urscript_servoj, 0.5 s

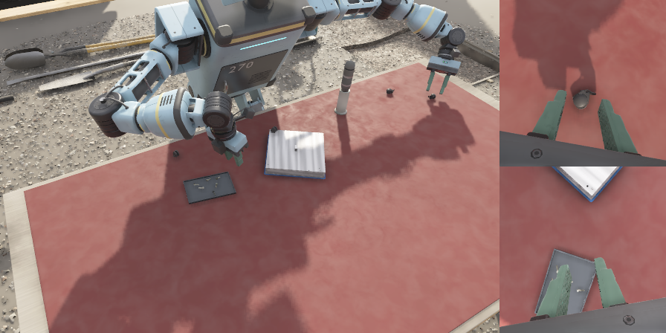R joints 99 59 -62 117 -84 94 -54, 437 -246 121, -8 24 -97, 94 34 1, 30. L joints 85 90 -84 51 151 -76 -108, 372 691 33, 38 -52 -77, -79 -61 2, 41. Torso joints 349. Base. Camera 1199 -614 909, -63 35 -70, 48 88 1
servoj([1.7196, 1.0327, -1.0814, 2.0477, -1.4636, 1.6407, -0.9380]) # right
rq_move(186) # right
servoj([1.4829, 1.5640, -1.4625, 0.8962, 2.6305, -1.3340, -1.8772]) # left
rq_move(161) # left
set_torso([0.349])
set_base([0.000, 0.000, 0.0000])

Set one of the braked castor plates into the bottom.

servoj([1.4733, 1.5480, -1.4653, 0.8856, 2.6405, -1.3254, -1.8789]) # left
rq_move(170) # left
